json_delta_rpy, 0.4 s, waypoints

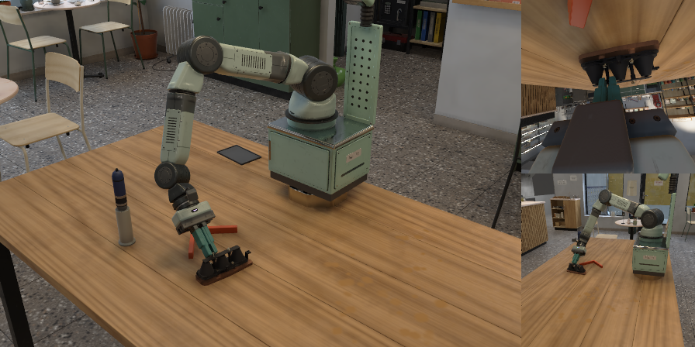R 518 61 65, 12 73 -67, -99 16 0, 6. Camera 1294 986 883, -65 -62 -45, -69 73 -1

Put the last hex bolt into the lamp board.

{"arm": {"position": {"x": -0.1, "y": -2.4, "z": -0.1}, "rotation": {"roll": -1.3, "pitch": 0.5, "yaw": 0.0}, "grip": 0.00}}
